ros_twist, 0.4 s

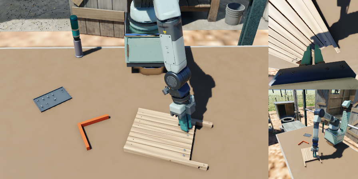R 461 114 44, 20 21 -96, -73 69 0, 13. Camera 1209 -91 915, -74 0 -67, 1 100 0

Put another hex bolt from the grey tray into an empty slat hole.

twist: {linear: {x: -0.026, y: -0.079, z: 0.055}, angular: {x: -0.13, y: 0.12, z: -0.02}}
gripper: {position: 0.013}
